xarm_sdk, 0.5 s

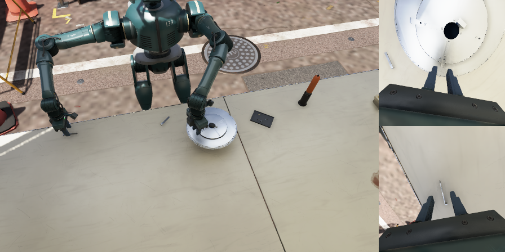R 387 -544 799, 0 0 -100, 100 -6 0, 40. L 590 92 893, 0 0 -100, 95 32 0, 24. Base. Camera 1240 -89 1914, -55 12 -83, 22 98 0
right.set_servo_cartesian([386.6, -544.0, 799.1, 179.9, 0.0, 86.8])
right.set_gripper_position(309)
left.set_servo_cartesian([590.3, 92.5, 893.4, 179.8, 0.0, 108.4])
left.set_gripper_position(183)
base.move(0.0, 0.0, 0.0)

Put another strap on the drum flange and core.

right.set_servo_cartesian([387.6, -539.8, 793.8, 179.9, 0.0, 86.2])
right.set_gripper_position(92)
base.move(-0.1, 0.0, 0.0)
